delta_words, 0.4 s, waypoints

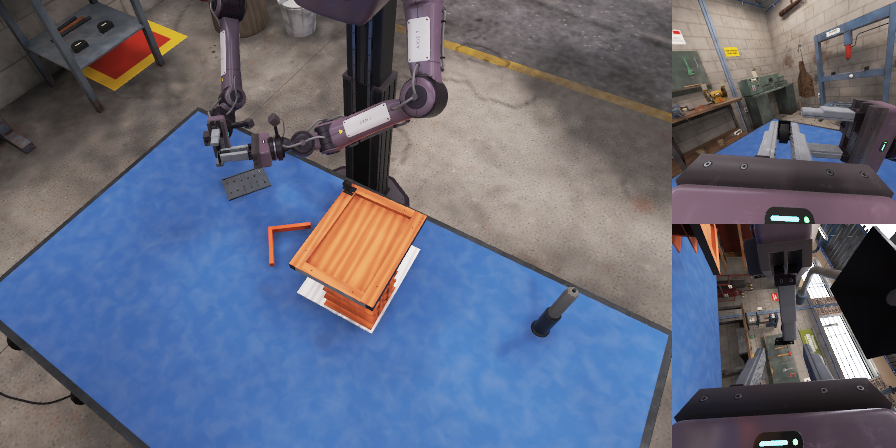R -359 912 866, 15 -29 -95, -3 -96 29, 53. L -329 891 839, -99 -1 -16, -15 29 94, 17. Base. Camera 1186, -3 83 56, 100 4 0

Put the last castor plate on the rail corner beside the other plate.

R left 7 down 10 away 38 tipaway 0 L right 2 tipright 1 close 16 B500500500
